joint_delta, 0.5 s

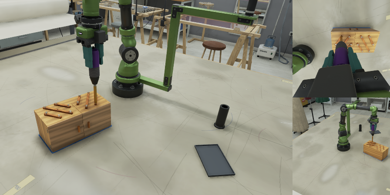R joints 42 4 60 96 -33 98 -97, 340 90 1051, 1 1 -100, 100 -9 1, 37. Camera 879 607 1348, -75 -42 -51, -52 85 6

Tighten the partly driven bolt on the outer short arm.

R501503499508507489500490
